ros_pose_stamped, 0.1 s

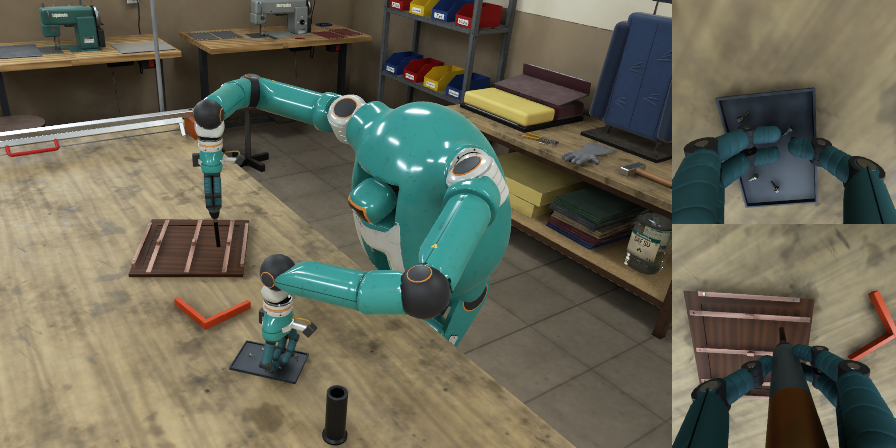R 423 -313 189, 0 0 -100, 37 93 0, 19, tips 0 -18 144, 12 17 146, -12 19 146. L 477 146 10, 0 0 -100, 83 56 0, 7, tips 0 13 129, 12 -11 131, -12 -11 130. Base. Camera 951 1044 890, -49 -73 -47, -84 54 5
right_pose: {position: {x: 0.4233, y: -0.3131, z: 0.1887}, orientation: {x: -0.191, y: -0.982, z: -0.002, w: 0.002}}
right_gripper: {position: 0.0193}
right_thumb: {thumb_x: 0.0000, thumb_y: -0.0185, thumb_z: 0.1436}
right_index: {index_x: 0.0115, index_y: 0.0169, index_z: 0.1457}
right_middle: {middle_x: -0.0115, middle_y: 0.0190, middle_z: 0.1456}
left_pose: {position: {x: 0.4773, y: 0.1463, z: 0.0104}, orientation: {x: 0.470, y: 0.883, z: -0.001, w: 0.000}}
left_gripper: {position: 0.0067}
left_thumb: {thumb_x: 0.0000, thumb_y: 0.0125, thumb_z: 0.1294}
left_index: {index_x: 0.0115, index_y: -0.0115, index_z: 0.1307}
left_middle: {middle_x: -0.0115, middle_y: -0.0110, middle_z: 0.1303}
base: {forward: 0.0000, left: 0.0000, turn_left: 0.000}

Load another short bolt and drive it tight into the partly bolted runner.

right_pose: {position: {x: 0.4232, y: -0.3130, z: 0.1896}, orientation: {x: -0.191, y: -0.982, z: -0.002, w: 0.002}}
right_gripper: {position: 0.0044}
right_thumb: {thumb_x: 0.0000, thumb_y: 0.0094, thumb_z: 0.1287}
right_index: {index_x: 0.0115, index_y: -0.0060, index_z: 0.1356}
right_middle: {middle_x: -0.0115, middle_y: -0.0044, middle_z: 0.1363}
left_pose: {position: {x: 0.4768, y: 0.1461, z: 0.0069}, orientation: {x: 0.470, y: 0.883, z: -0.001, w: 0.000}}
left_gripper: {position: 0.0069}
left_thumb: {thumb_x: 0.0000, thumb_y: 0.0127, thumb_z: 0.1295}
left_index: {index_x: 0.0115, index_y: -0.0112, index_z: 0.1306}
left_middle: {middle_x: -0.0115, middle_y: -0.0107, middle_z: 0.1303}
base: {forward: 0.0000, left: -0.0001, turn_left: 0.000}
